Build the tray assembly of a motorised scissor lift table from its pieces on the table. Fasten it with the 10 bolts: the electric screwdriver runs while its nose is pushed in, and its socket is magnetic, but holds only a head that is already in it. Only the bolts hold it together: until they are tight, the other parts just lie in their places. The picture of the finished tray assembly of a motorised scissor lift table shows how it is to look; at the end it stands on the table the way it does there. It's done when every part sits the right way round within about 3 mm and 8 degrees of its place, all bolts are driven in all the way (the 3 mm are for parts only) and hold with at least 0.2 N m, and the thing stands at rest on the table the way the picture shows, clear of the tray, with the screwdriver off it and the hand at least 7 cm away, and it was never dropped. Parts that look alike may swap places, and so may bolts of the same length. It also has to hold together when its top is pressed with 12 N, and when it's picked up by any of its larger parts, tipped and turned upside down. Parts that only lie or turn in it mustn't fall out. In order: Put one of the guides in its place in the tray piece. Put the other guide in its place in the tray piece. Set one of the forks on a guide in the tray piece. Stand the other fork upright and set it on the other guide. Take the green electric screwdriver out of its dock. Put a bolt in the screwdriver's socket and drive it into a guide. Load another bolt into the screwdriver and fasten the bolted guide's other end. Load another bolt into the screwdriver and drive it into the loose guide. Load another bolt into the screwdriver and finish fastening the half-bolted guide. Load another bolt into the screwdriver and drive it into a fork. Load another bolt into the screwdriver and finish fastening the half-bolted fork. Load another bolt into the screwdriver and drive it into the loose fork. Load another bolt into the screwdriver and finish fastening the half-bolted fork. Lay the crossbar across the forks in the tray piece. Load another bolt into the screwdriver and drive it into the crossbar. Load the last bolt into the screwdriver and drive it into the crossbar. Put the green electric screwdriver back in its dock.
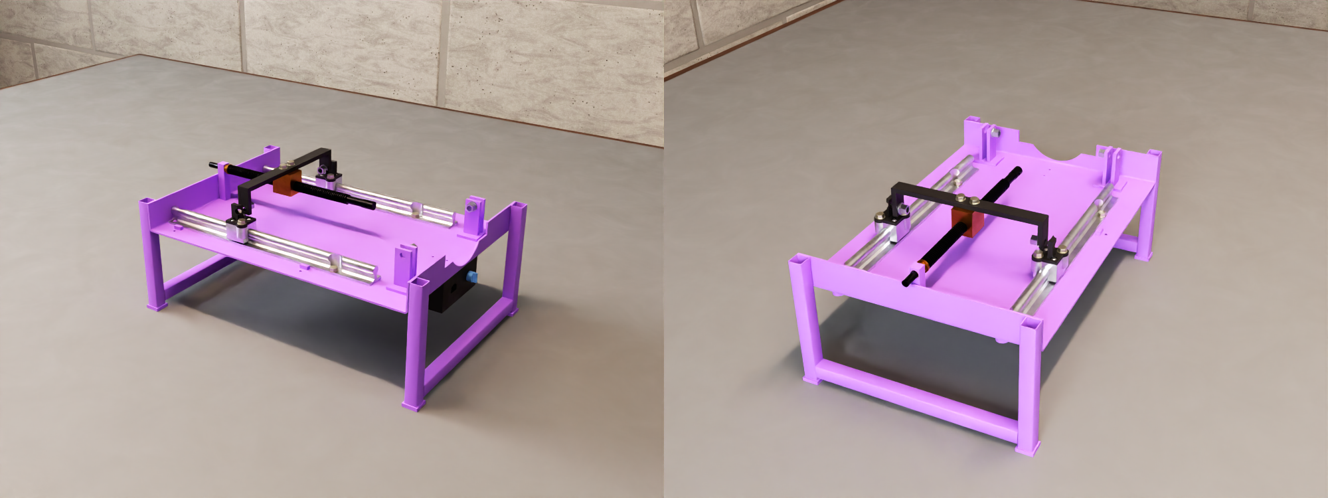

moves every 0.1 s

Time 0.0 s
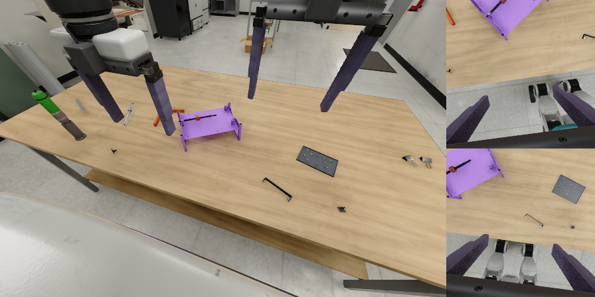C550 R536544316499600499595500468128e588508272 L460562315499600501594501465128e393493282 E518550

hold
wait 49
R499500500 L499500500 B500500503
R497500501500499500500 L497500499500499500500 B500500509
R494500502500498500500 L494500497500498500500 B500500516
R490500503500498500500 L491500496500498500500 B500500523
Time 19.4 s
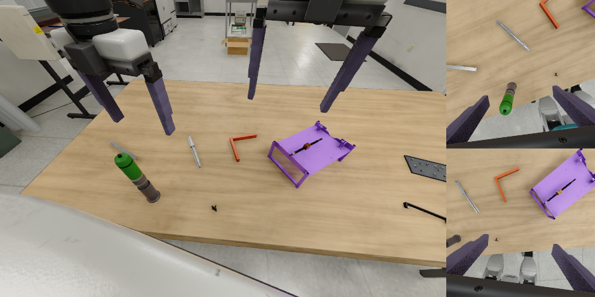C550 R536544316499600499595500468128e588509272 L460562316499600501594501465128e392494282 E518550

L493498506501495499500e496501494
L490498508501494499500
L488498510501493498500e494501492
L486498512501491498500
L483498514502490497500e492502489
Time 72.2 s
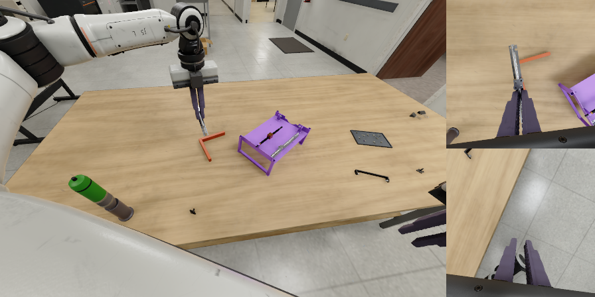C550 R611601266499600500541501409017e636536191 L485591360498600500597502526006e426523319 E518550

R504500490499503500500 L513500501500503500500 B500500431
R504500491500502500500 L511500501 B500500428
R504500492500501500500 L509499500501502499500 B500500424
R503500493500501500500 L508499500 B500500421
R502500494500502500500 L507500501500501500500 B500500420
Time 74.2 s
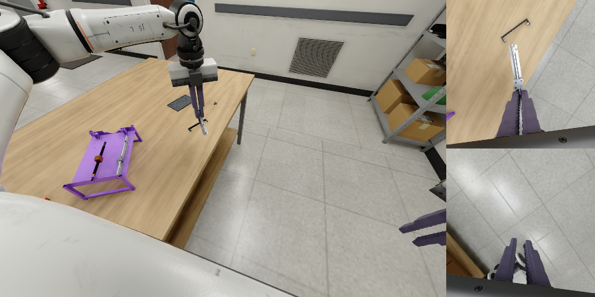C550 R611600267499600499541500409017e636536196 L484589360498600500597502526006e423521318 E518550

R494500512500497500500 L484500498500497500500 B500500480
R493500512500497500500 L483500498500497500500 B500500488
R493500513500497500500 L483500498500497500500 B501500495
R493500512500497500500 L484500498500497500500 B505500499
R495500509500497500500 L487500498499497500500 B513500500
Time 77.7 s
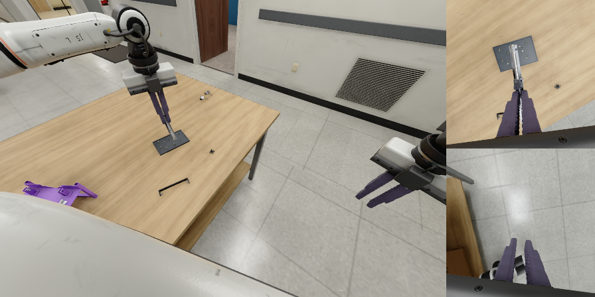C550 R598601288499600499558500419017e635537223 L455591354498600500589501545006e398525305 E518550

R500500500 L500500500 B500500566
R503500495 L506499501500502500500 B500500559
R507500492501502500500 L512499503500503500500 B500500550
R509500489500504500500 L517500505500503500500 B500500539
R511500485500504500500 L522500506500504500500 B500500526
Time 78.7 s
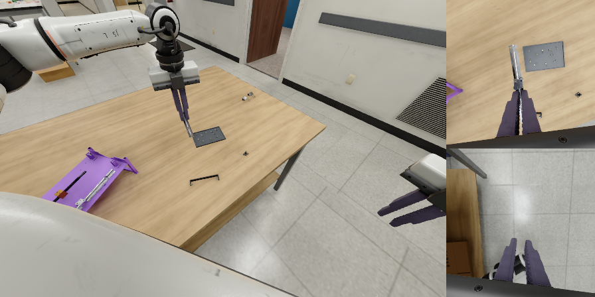C550 R606601277498600500549501413017e637537208 L471591358498600500594502535006e411524313 E518550

L502500501
hold
R500500499
L500500500
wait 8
L500499500
L500496500
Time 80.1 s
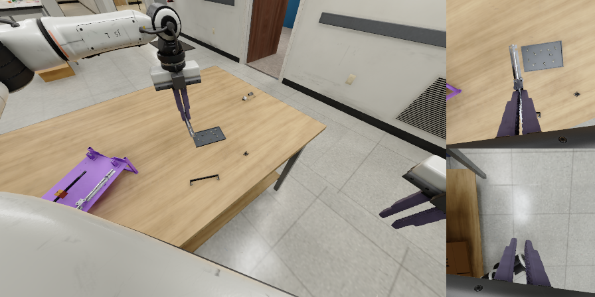C550 R606601276499600500548500413017e637537207 L473591358499600500594501534006e412524313 E518550

L499492500
L497488499500498500500
L493486497500495500500
L486488492500489500500
L477493487500484500500
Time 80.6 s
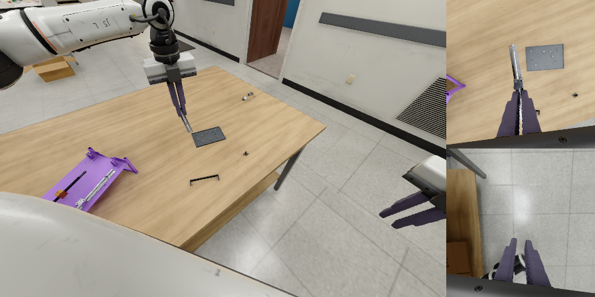C550 R606601276499600500548500413017e637537207 L469585357499600500591501542006e409522311 E518550

L468500482500478500500
L462506479499473500500
L459509478499472500500
L459510479499472500500
L459509480499471500500
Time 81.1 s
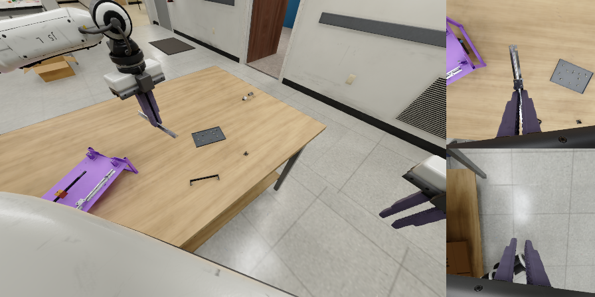C550 R606601276498600500548500413017e637537207 L449588346499600500560500580006e390526298 E518550

L459509480499471500500
L460510480499471500500
L460511479499471500500
L459510480500471500500
L459509480500471500500
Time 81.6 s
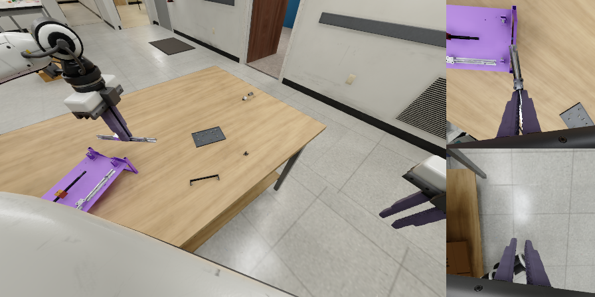C550 R606601276498600500548500413017e637537207 L428593336500600499513501599006e376534278 E518550

L459509480499471501500
L460509480499471501500
L461508480499471500500e490515464
L461508480500472500500
L460508481500472501500
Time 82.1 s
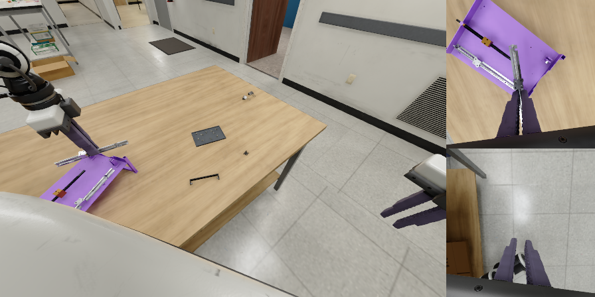C550 R606600276498600500548500413017e637537207 L403597325501600499453502588006e369540258 E518550

L460508480499471501500e498512467
L459508479499471500500
L460508479500472500500
L462510479500474501500
L468512483500477501500
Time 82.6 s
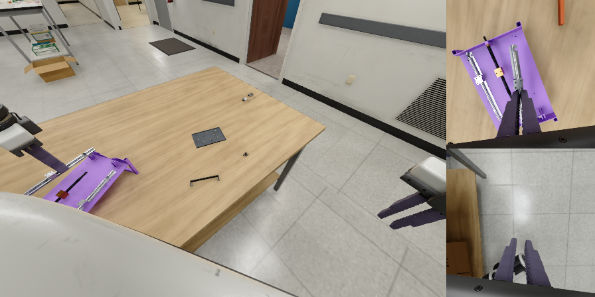C550 R606603276499600500548500413017e637537207 L381604314502600499414502551006e369548239 E518550

L476516488499483500500
L484520493500489500500e501505490
L492521497500494501500
L498518499
L500513500
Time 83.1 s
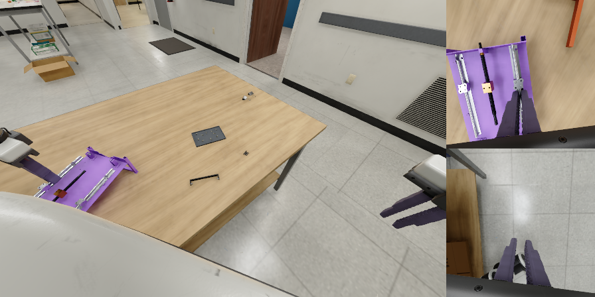C550 R606601276499600500548500413017e637537207 L373613310501600499406502533006e369548234 E518550

L500509500
L500504500
hold
hold
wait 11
L500502500
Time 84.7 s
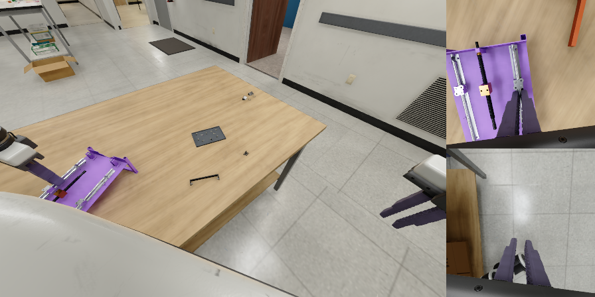C550 R606601276499600500548500413017e637537207 L373615310501600499406502534006e369547234 E518550

L499504500
L499505499
L499505499e501504498
L500505500
L500504500
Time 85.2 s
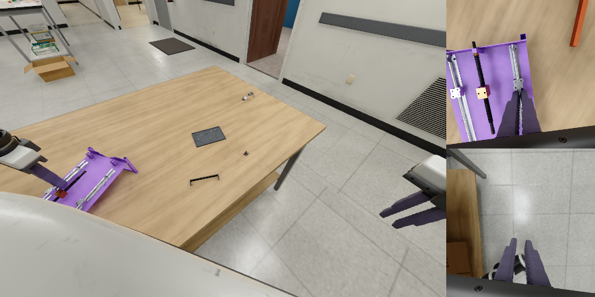C550 R606601276499600500548500413017e637537207 L372618310501600499406502534006e369549234 E518550

L500503500500500501500
hold
hold
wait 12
L500502500500500500514
L500502500500500500511
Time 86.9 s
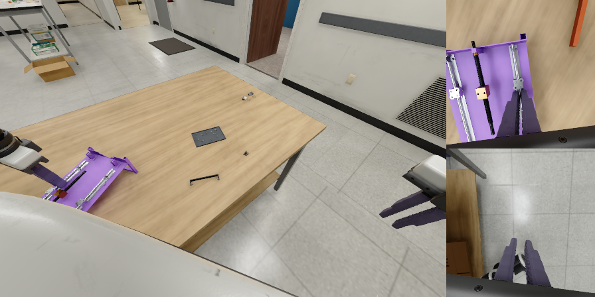C550 R606601276499600500548500413017e637537207 L372619310500600499406501534006e369549234 E518550

L500501500
hold
hold
hold
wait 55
L500497500
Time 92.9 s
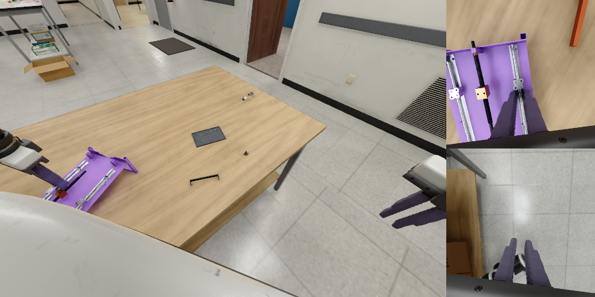C550 R606601276499600500548500413017e637537207 L372619310501600499406501534017e369549234 E518550

L500493500
L501488500
L502482501500501500500
L508479502500505500500
L515477504500510500500e499500508
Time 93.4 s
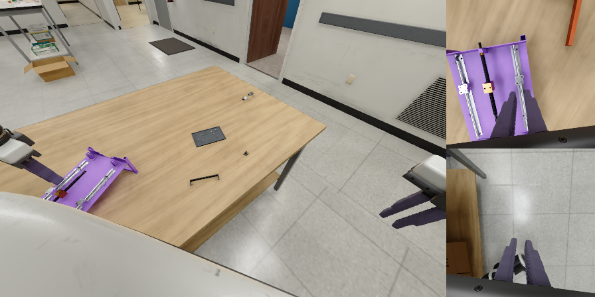C550 R606601276499600500548500413017e637537207 L373612310501600500406501535017e369547234 E518550

L524478508500515500500
L533481511499520499500
L538486512499523500500
L541490512500525500500
L543494513500525500500
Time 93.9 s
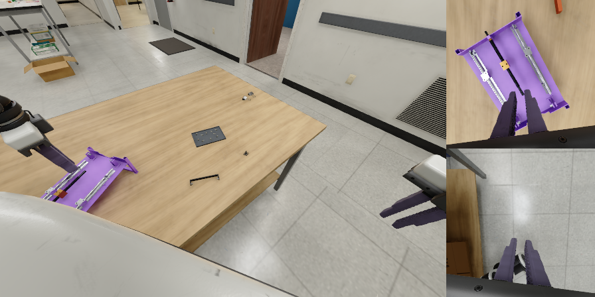C550 R606601276499600500548500413017e637537207 L392601316500600499428500569017e368544245 E518550

L544497514499525499500
L544500515499526499500
L545500515500526499500
L545500515500525499500
L545500514500525500500
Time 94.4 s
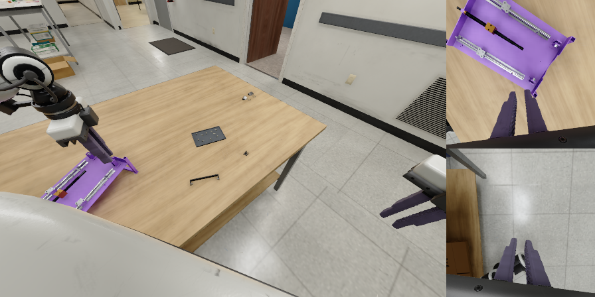C550 R606601276499600500548500413017e637537207 L415601323500600498465501594017e370538265 E518550

L545501514500525500500
L546501514500526499500e517486540
L546501514500526499500
L546500513500525499500e523486538
L546500513500525499500
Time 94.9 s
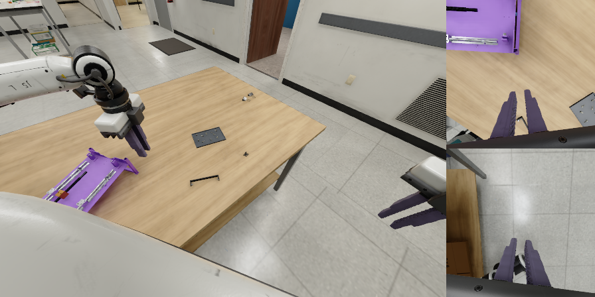C550 R606602276499600500548500413017e637537207 L443603330499600498519502598017e381532288 E518550

L546499515501525499500
L546501515500526499500
L546500516500526499500e536491532
L545500515500525499500
L544500514501525500500
